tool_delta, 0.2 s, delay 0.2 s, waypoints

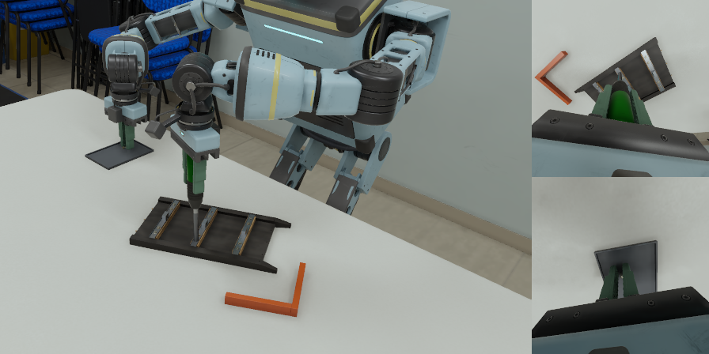R -316 686 1318, 0 100 0, 81 0 -59, 10. L -94 541 901, 0 100 0, -53 0 85, 31. Base. Camera 1461, 4 50 87, 100 -8 0

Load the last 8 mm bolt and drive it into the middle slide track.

R500500500500500500490 L500500499499500499469 B500500500
